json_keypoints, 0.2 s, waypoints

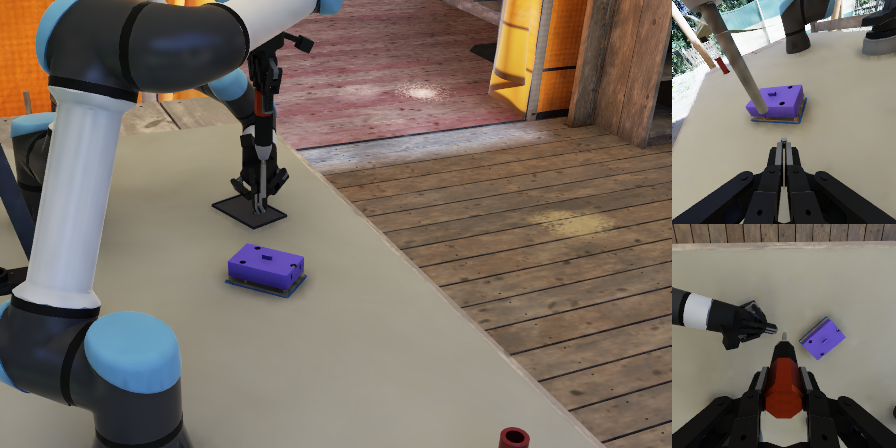R 446 147 320, 1 1 -100, -1 -100 -1, 32. L 455 193 78, -31 -86 -41, -85 44 -28, 1. Camera -117 -1371 876, 39 80 -45, 91 -41 4
{"right": {"points": [445.2, 145.9, 439.7, 446.0, 173.0, 319.9, 445.6, 120.5, 319.5]}, "left": {"points": [491.8, 295.7, 127.2, 445.9, 197.4, 74.8, 464.1, 188.0, 80.8]}}

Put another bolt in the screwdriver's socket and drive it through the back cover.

{"right": {"points": [445.2, 145.8, 440.9, 446.0, 168.0, 321.1, 445.7, 125.3, 320.8]}, "left": {"points": [491.1, 293.5, 118.1, 444.0, 191.0, 76.2, 462.1, 183.2, 79.5]}}
